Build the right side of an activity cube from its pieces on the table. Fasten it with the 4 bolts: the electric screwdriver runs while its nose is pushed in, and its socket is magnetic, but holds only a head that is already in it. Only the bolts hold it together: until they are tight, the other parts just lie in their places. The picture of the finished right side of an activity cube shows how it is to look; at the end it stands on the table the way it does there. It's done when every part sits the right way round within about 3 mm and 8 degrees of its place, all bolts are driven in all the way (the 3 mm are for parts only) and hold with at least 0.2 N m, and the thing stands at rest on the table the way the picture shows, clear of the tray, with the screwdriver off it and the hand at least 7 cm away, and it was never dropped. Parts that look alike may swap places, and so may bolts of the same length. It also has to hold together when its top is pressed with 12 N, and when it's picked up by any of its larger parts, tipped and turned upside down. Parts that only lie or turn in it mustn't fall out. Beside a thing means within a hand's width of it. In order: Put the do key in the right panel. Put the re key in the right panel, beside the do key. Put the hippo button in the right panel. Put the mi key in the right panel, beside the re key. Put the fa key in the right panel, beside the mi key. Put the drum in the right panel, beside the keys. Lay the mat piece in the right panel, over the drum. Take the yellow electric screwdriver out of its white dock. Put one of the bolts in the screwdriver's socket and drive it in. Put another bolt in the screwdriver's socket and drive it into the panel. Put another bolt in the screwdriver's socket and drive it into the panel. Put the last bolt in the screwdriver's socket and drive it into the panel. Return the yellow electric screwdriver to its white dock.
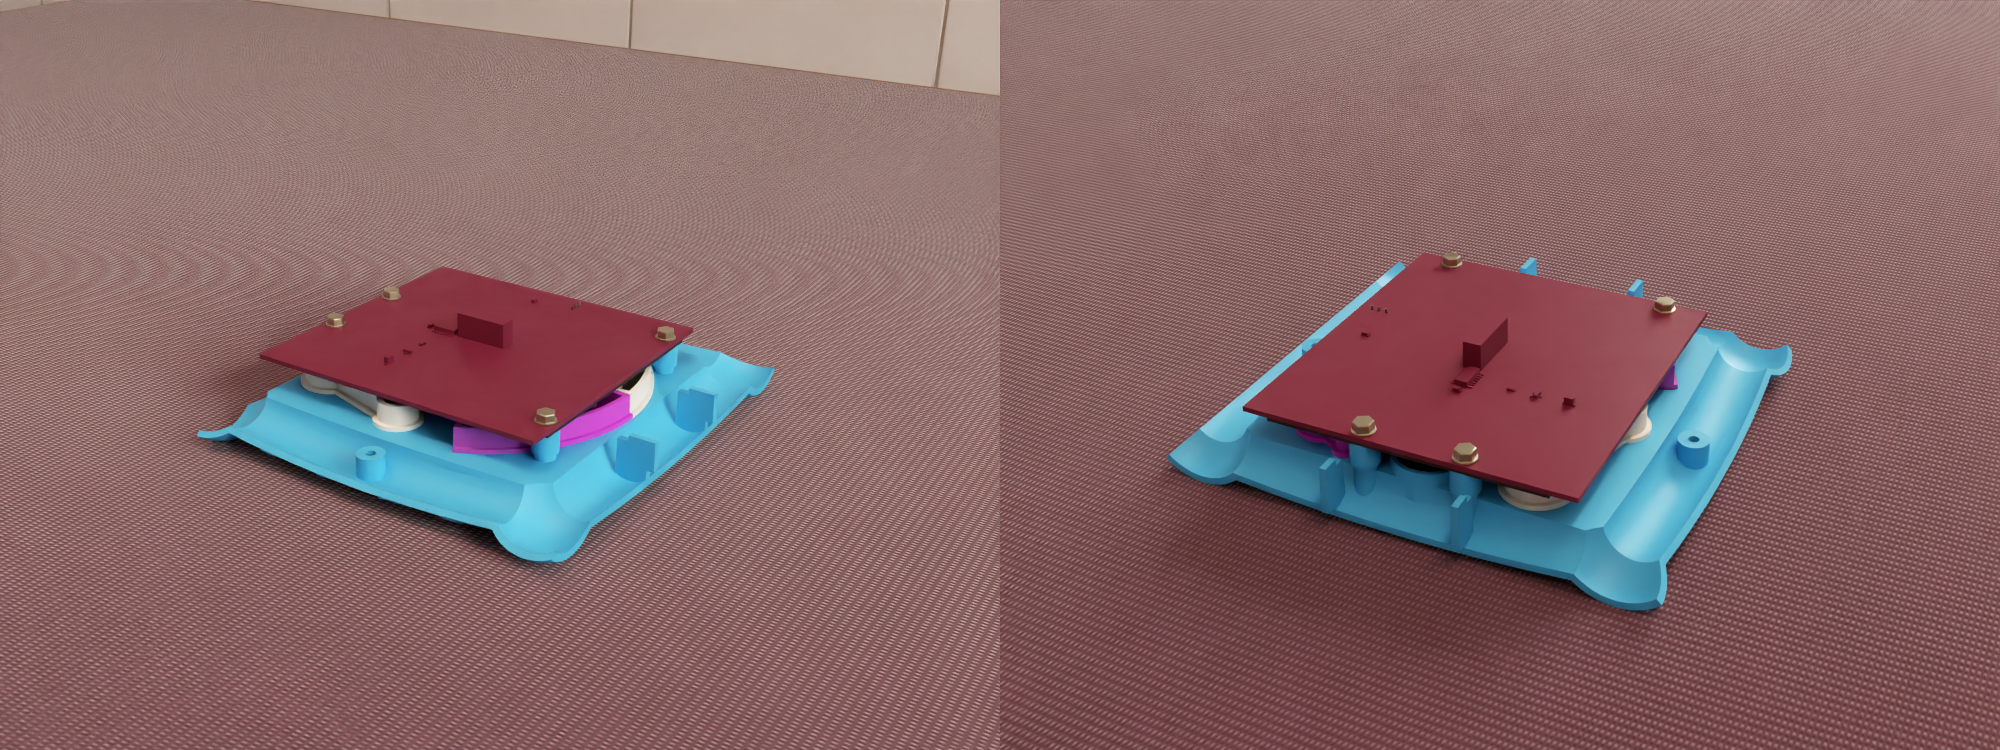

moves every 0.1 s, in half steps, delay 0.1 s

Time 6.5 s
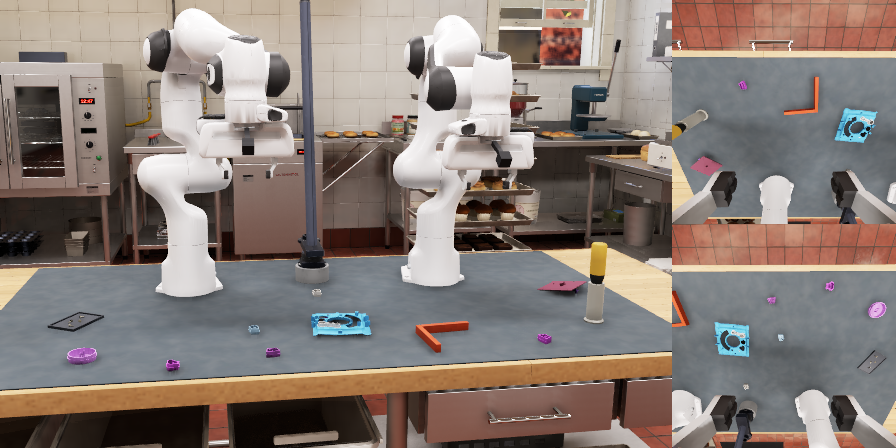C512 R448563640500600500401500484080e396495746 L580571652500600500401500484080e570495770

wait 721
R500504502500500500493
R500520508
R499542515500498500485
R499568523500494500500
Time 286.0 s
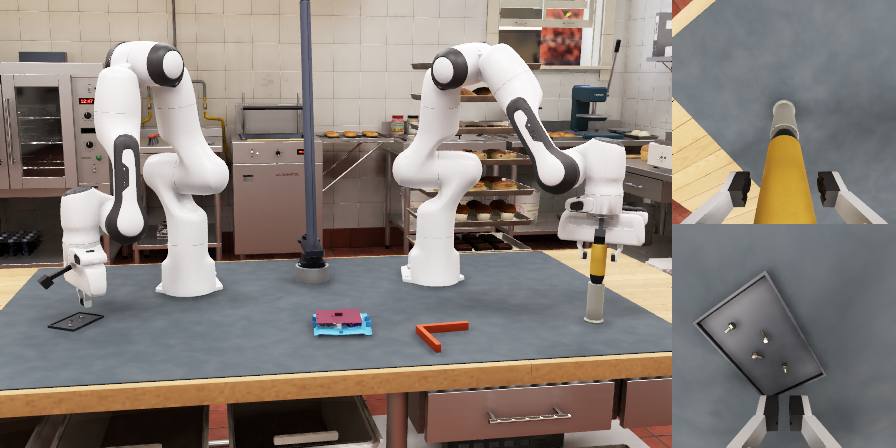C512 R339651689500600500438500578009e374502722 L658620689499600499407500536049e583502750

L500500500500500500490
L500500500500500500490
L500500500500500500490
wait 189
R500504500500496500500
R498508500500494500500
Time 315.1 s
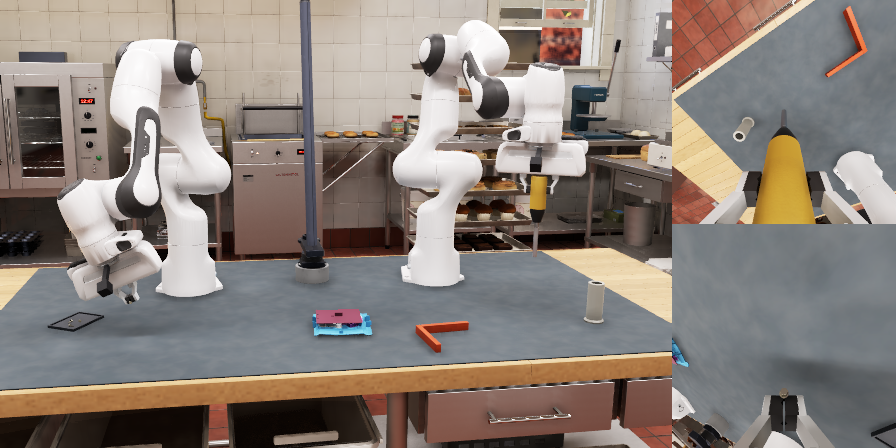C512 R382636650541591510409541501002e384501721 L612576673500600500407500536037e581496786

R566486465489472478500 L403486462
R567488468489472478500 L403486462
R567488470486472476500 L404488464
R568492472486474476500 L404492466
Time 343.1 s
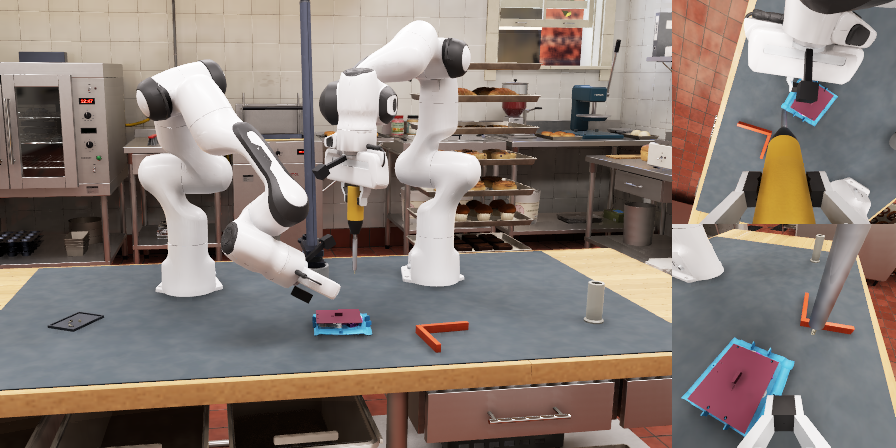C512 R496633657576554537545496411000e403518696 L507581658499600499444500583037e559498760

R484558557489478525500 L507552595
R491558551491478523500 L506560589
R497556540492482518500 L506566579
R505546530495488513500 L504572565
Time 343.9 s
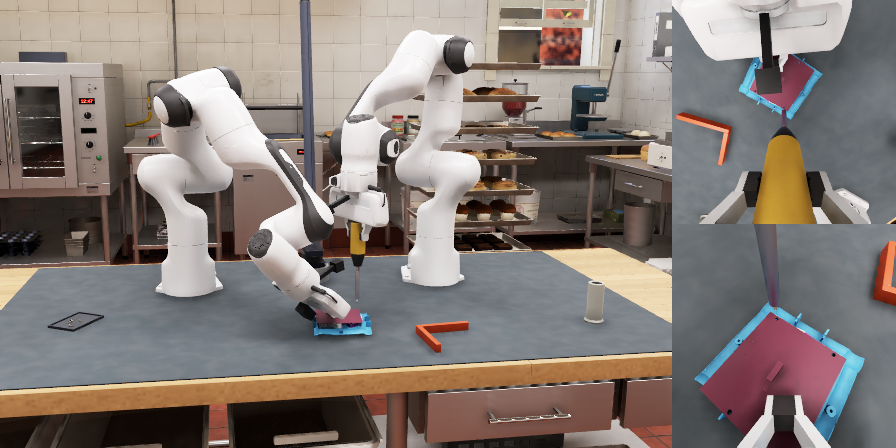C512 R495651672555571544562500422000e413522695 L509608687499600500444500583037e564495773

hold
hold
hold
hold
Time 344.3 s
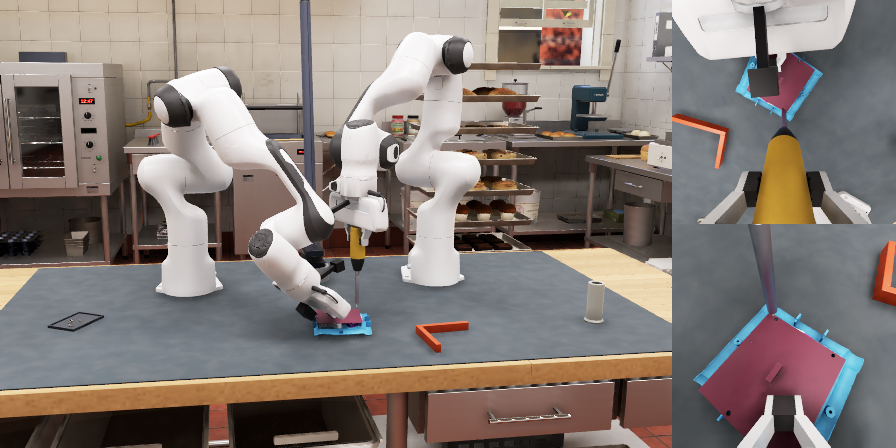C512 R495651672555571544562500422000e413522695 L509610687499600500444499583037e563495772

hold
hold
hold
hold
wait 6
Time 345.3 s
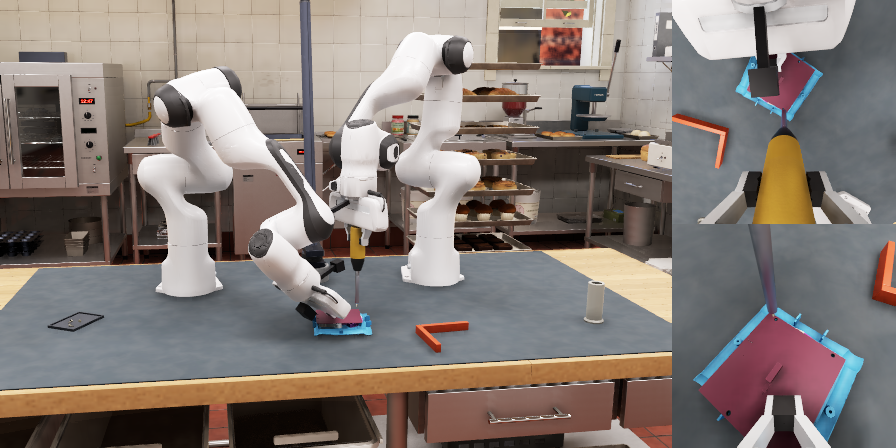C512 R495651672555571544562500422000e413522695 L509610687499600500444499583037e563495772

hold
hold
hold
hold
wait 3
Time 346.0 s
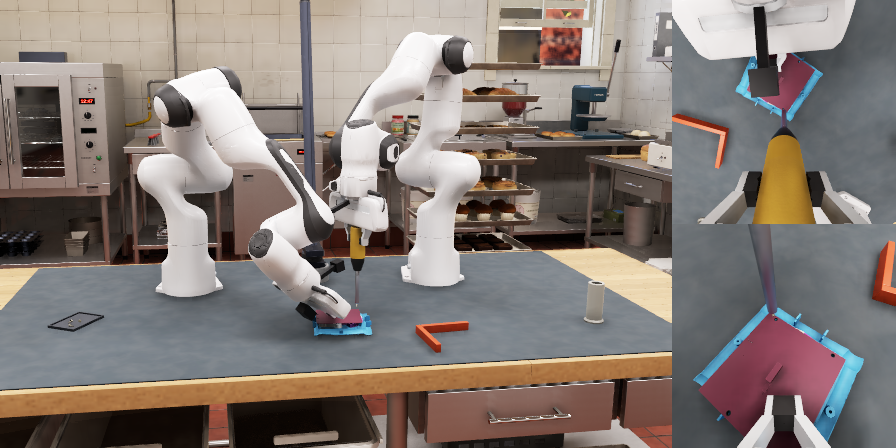C512 R495651672555571544562500422000e413522695 L509610687499600500444499583037e563495772

hold
hold
hold
hold
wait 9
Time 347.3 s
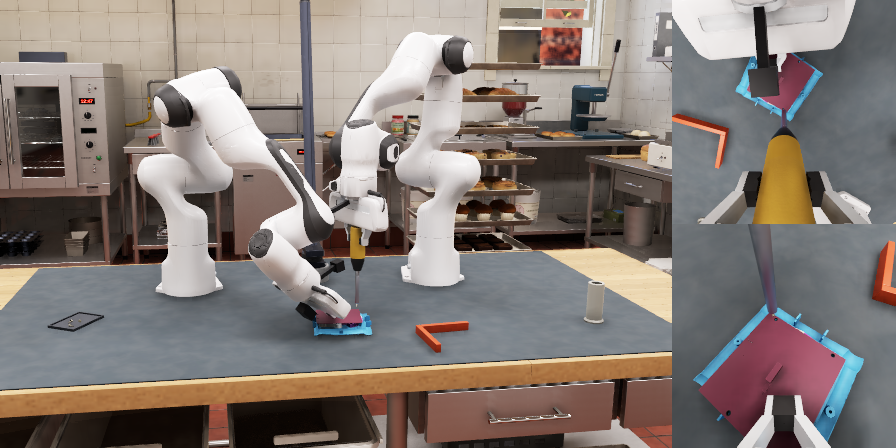C512 R495651672555571544562500422000e413522695 L509610687499600500444499583037e563495772

hold
hold
hold
hold
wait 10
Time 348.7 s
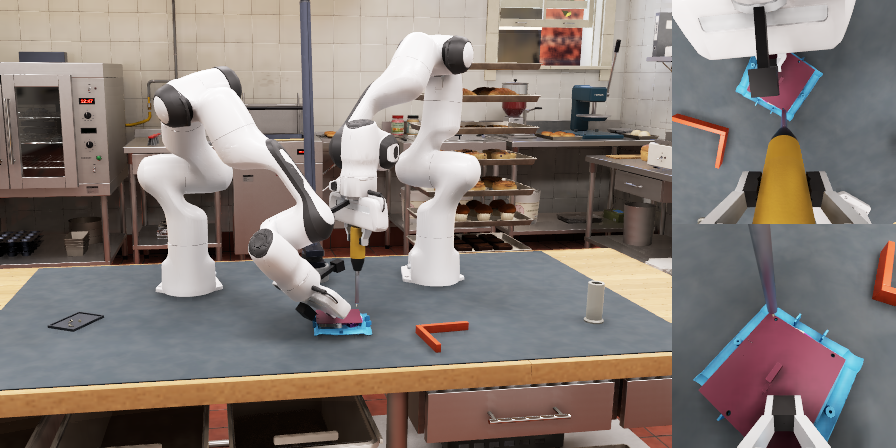C512 R495651672555571544562500422000e413522695 L509610687499600500444499583037e563495772

hold
hold
hold
hold
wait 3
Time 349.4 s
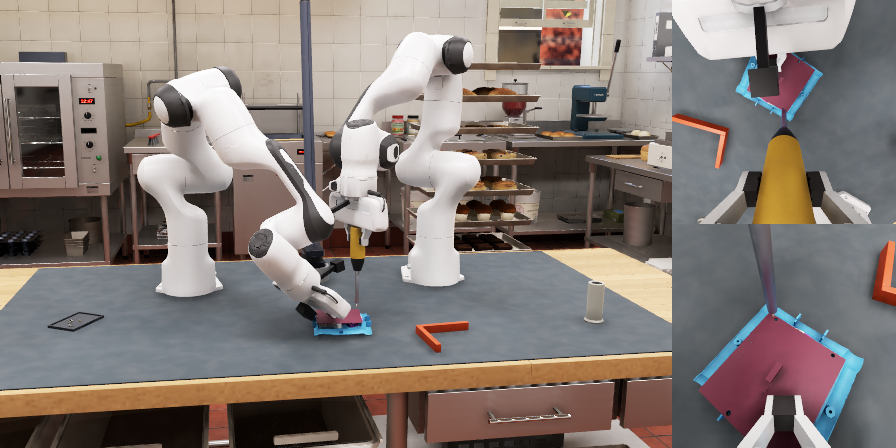C512 R495651672555571544562500422000e413522695 L509610687499600500444499583037e563495772

hold
L500500500
L502502500
L504506499
L503506497
L502506500
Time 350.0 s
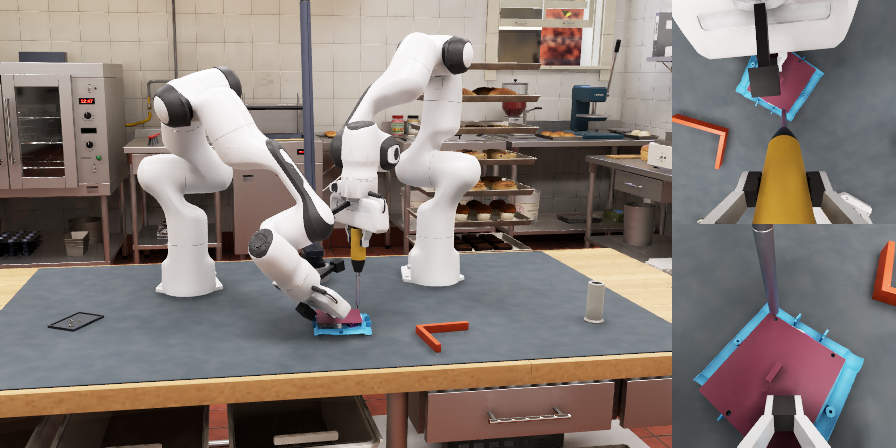C512 R495651672555571544562500422000e413522695 L510611687499600500444499583037e563496771

L500504500
hold
L500500500
hold
hold
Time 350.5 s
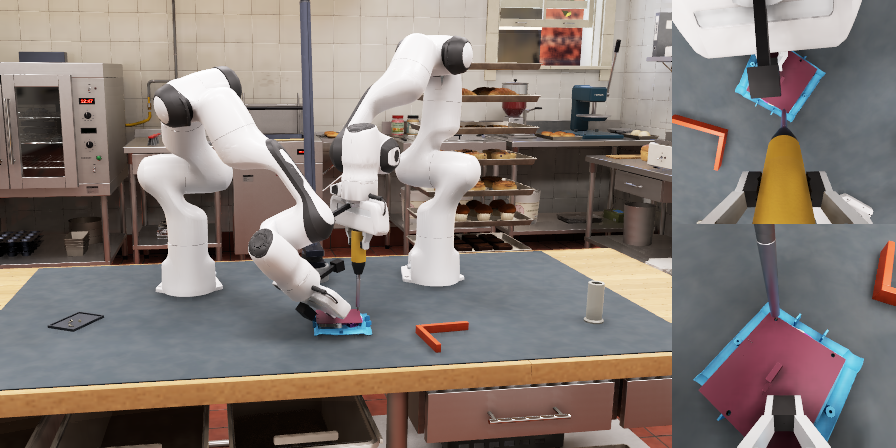C512 R495651672555571544562500422000e413522695 L510612687499600500444499583037e563496770

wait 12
L500500500
L500502498
hold
L502498498
L502498500
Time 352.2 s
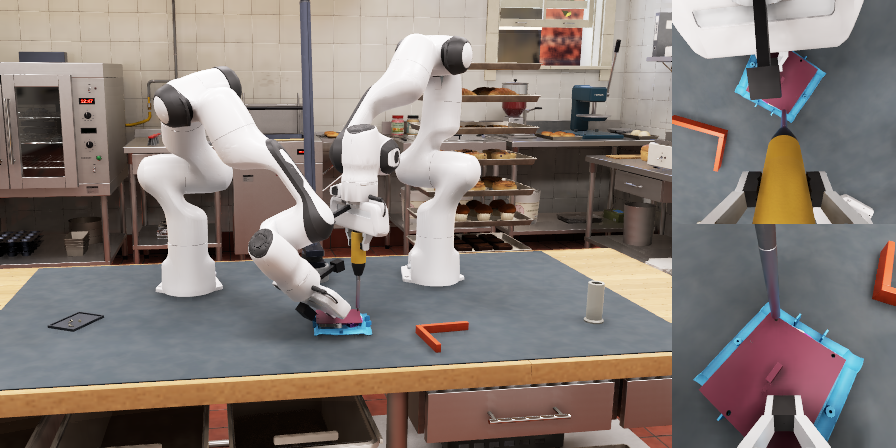C512 R495651672555571544562500422000e413522695 L510613687499600500444499583037e562496770

L500498502
L498500502
hold
L498500500
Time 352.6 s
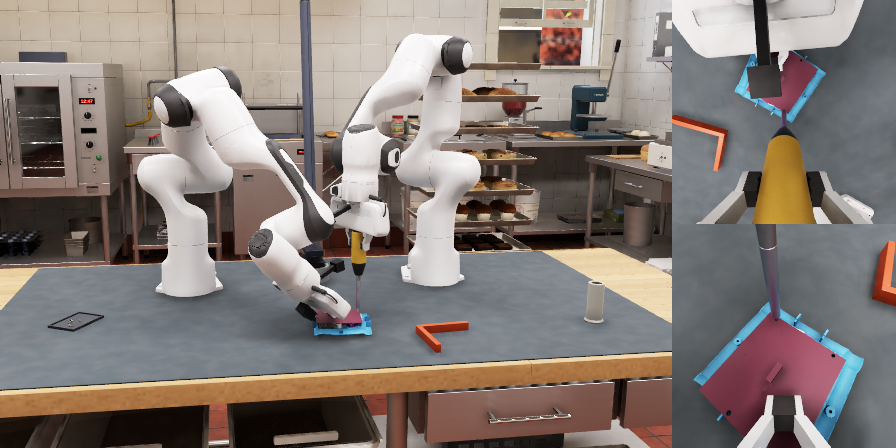C512 R495651672555571544562500422000e413522695 L510613687499600500444500583037e562496770

hold
L500500500
hold
L500502500
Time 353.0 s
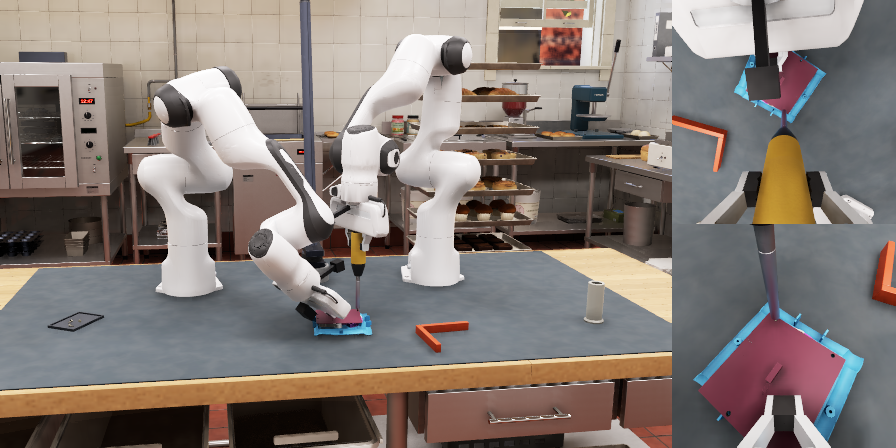C512 R495651672555571544562500422000e413522695 L510613687499600500444500583037e562496770

L500502500
L500504500
L500504500
L500506500
hold
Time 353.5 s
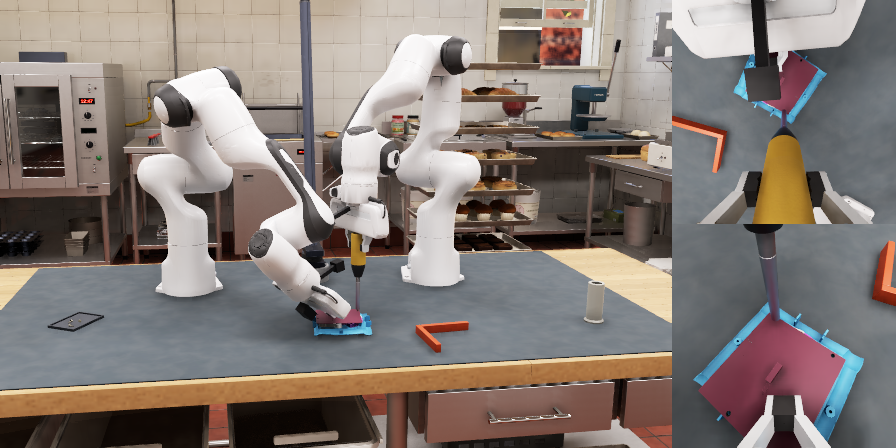C512 R495651672555571544562500422000e413522695 L510614687499600500444499583037e562496769

L500496500
hold
hold
L500500500
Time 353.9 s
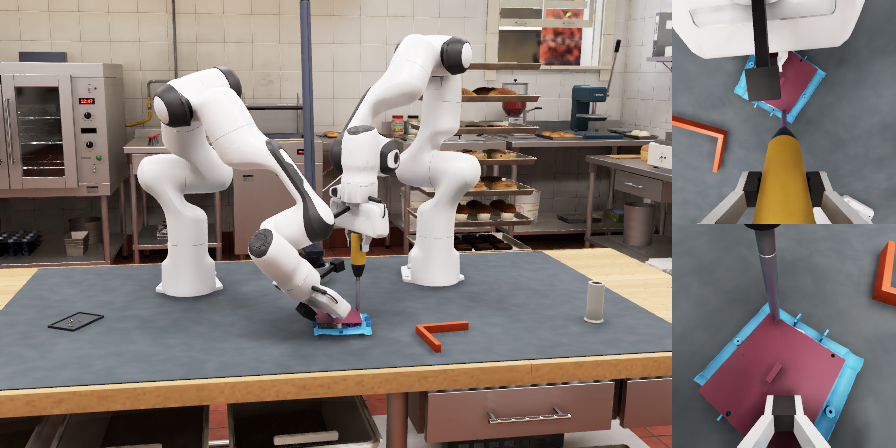C512 R495651672555571544562500422000e413522695 L510614687499600500444499583037e562496769

hold
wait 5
L500504500
L500508500
L500510500
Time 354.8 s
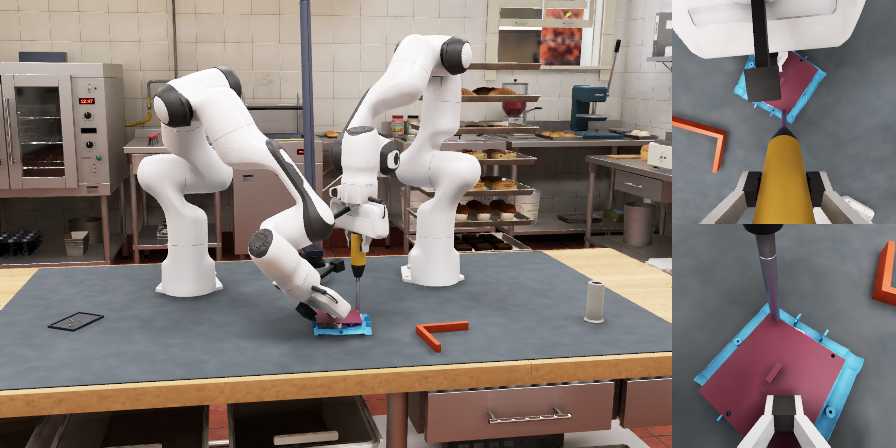C512 R495651672555571544562500422000e413522695 L510614687499600500444499583037e562496769

hold
L500508502
L500508502
L500510502
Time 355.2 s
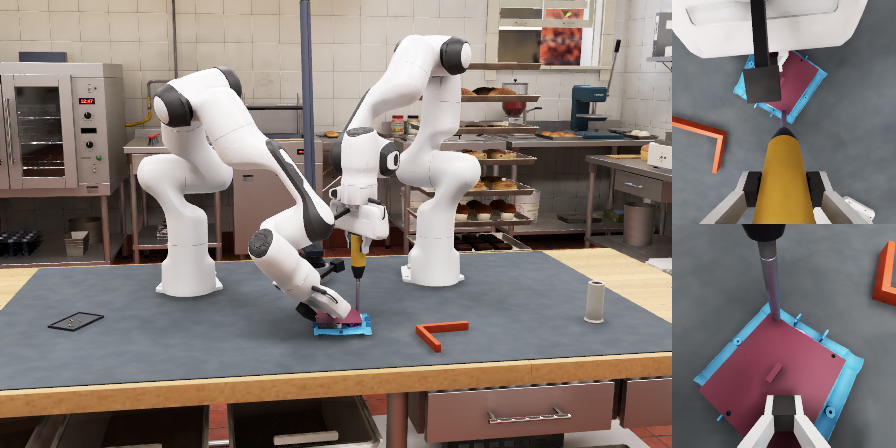C512 R495651672555571544562500422000e413522695 L510615687499600500444500583037e561496769

L500510500
hold
L500510502
L500510502
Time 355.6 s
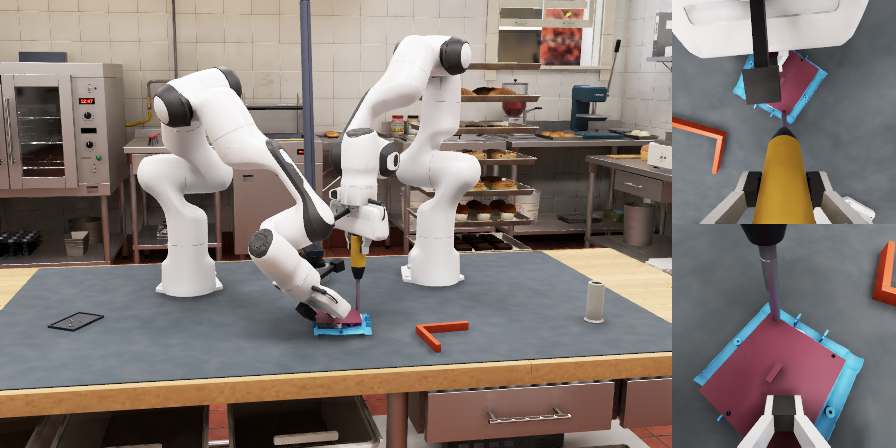C512 R495651672555571544562500422000e413522695 L510615687499600500444500583037e561496768

hold
L500510500
hold
L500510502
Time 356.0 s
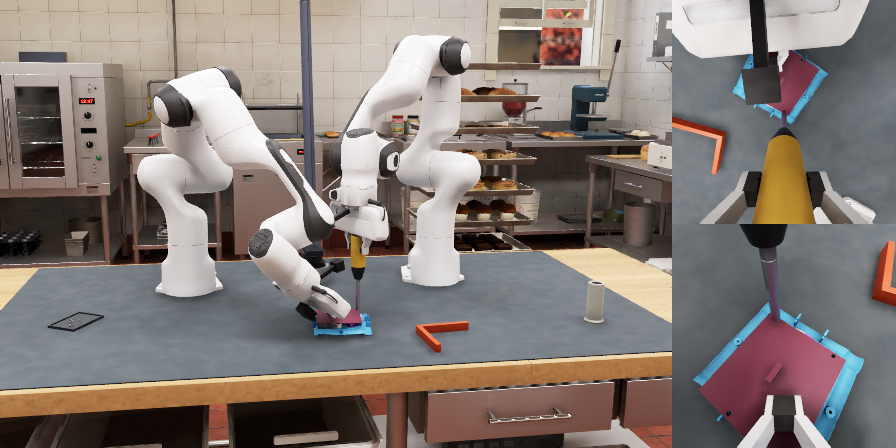C512 R495651672555571544562500422000e413522695 L509615687500600500444500583037e561496768

hold
L500510502
hold
L500512502
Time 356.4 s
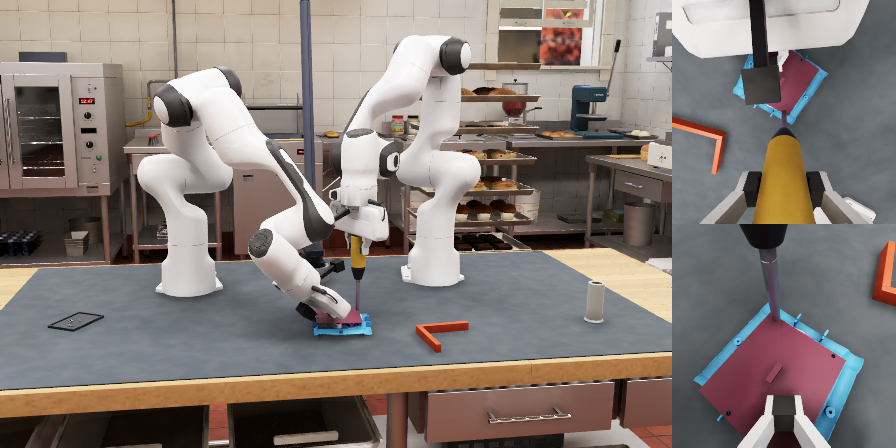C512 R495651672555571544562500422000e413522695 L510615687499600500444500583037e561496768

hold
hold
L500510502
hold
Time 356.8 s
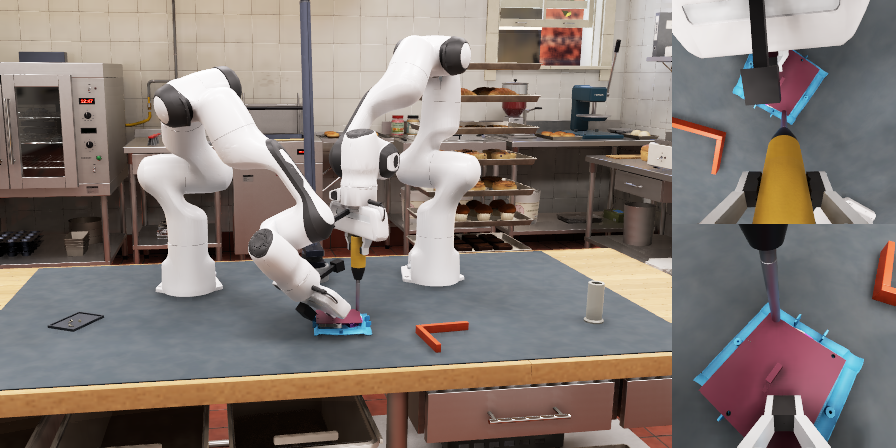C512 R495651672555571544562500422000e413522695 L509616687499600500444500583037e561496768

hold
L500510500
hold
L500510502
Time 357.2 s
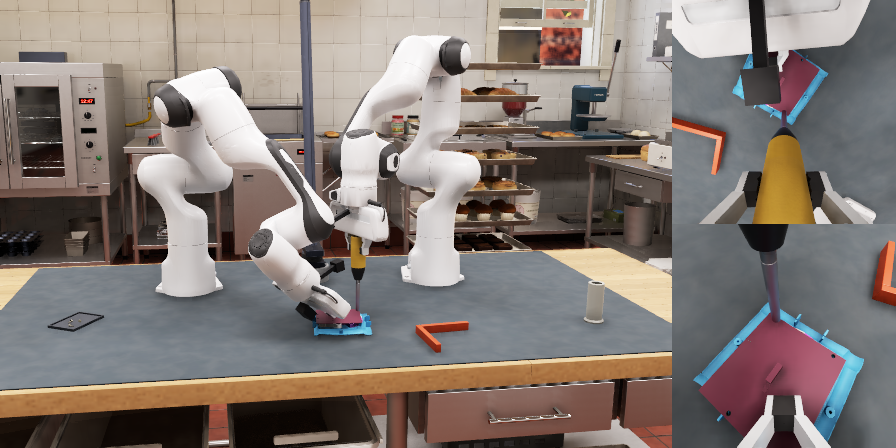C512 R495651672555571544562500422000e413522695 L509616687500600500444500583037e561496768

hold
L500510502
hold
hold
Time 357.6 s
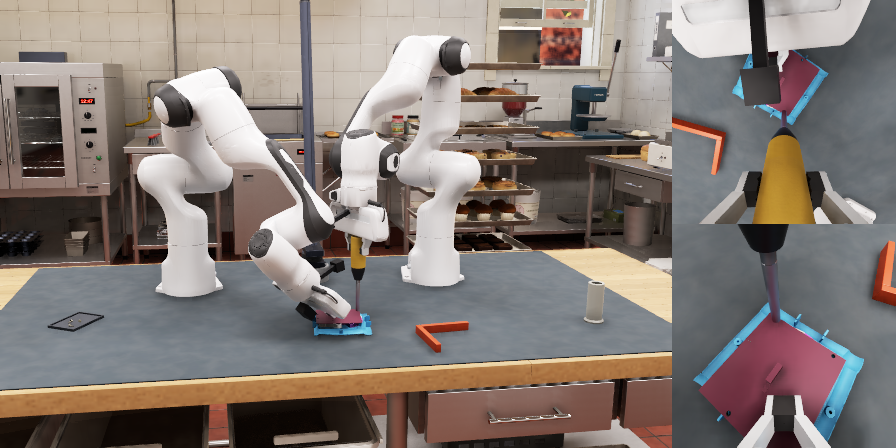C512 R495651672555571544562500422000e413522695 L509616687500600500444500583037e561496768

hold
hold
hold
hold
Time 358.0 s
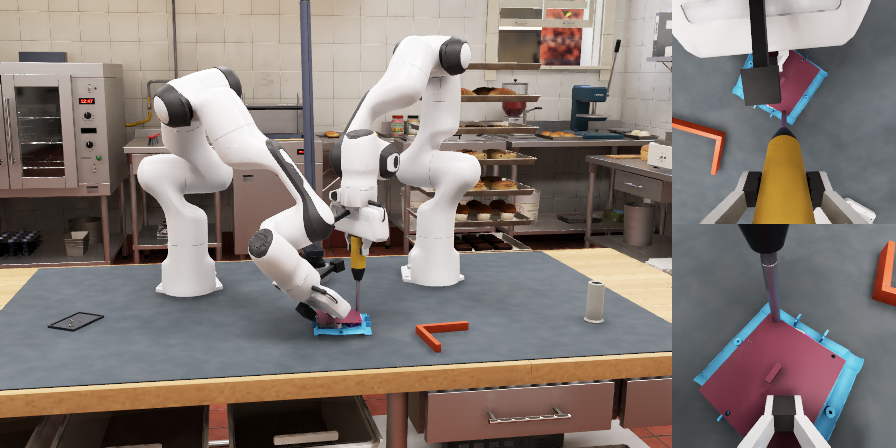C512 R495651672555571544562500422000e413522695 L510616687499600500444500583037e561496768

L500510502
hold
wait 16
R500504500
R500506500
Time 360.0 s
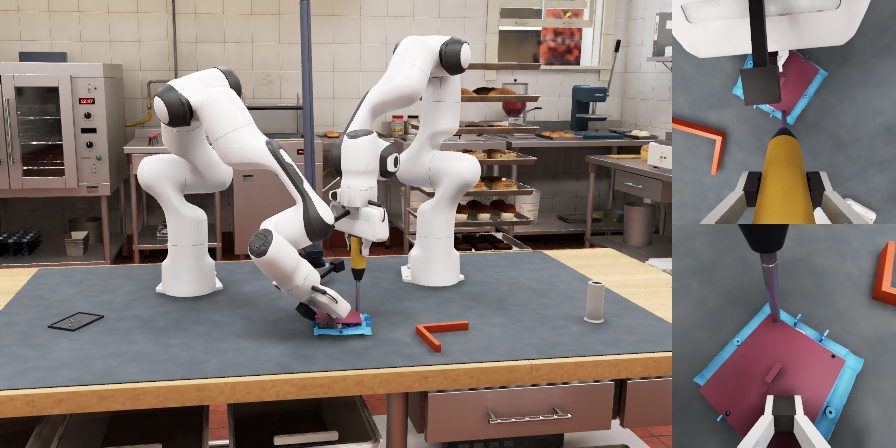C512 R495651672555571544562500422000e413522695 L510616687499600500444500583037e561496768

hold
R500504500
R500506500
hold
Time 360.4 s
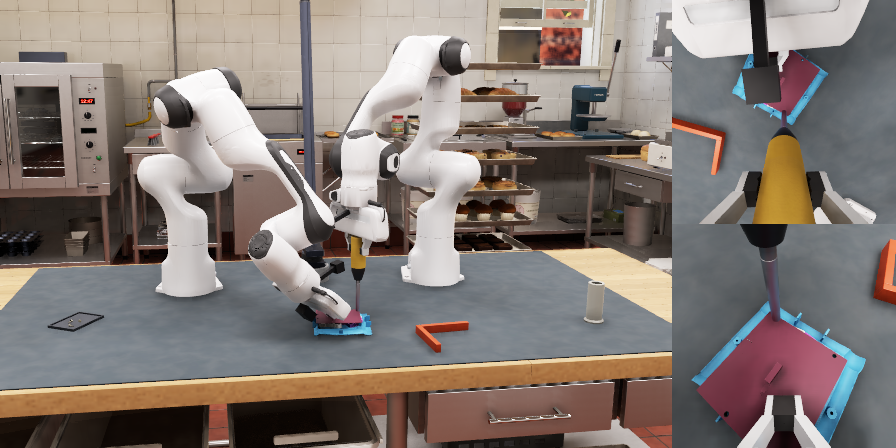C512 R495651672555571544562500422000e413522695 L510616687499600500444500583037e561496768

R500506498
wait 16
L500508502
L500504502
L500500502
